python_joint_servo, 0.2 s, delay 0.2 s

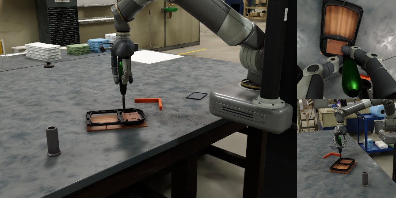R joints -64 50 -71 98 28 80 -18, 606 166 180, 5 0 -100, 92 -40 4, 24, tips 0 -19 176, 30 -5 172, 0 28 179, -30 -9 172. Torso joints 701. Base. Camera -533 1065 542, 70 -64 -30, -68 -73 -1
arm.servo_j([-1.126, 0.872, -1.231, 1.703, 0.490, 1.398, -0.315])
arm.gripper.move(0.024)
arm.move_thumb(0.000, -0.019, 0.176)
arm.move_index(0.030, -0.005, 0.172)
arm.move_middle(0.000, 0.028, 0.179)
arm.move_ring(-0.030, -0.009, 0.172)
torso.move(0.701)
base.move(0.000, 0.000, 0.000)

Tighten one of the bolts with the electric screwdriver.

arm.servo_j([-1.124, 0.881, -1.230, 1.703, 0.511, 1.389, -0.320])
arm.gripper.move(0.009)
arm.move_thumb(0.000, -0.002, 0.169)
arm.move_index(0.030, -0.005, 0.173)
arm.move_middle(0.000, 0.001, 0.168)
arm.move_ring(-0.030, -0.008, 0.172)
